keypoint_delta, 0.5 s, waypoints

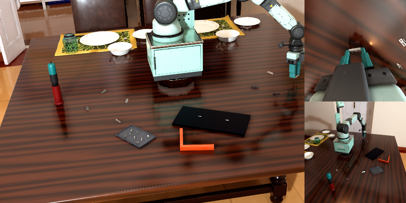R 650 902 1812, 5 100 -4, -69 0 -72, 35. Camera 947, -3 49 87, 100 6 0

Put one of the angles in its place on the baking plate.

R425470431487500503518501501
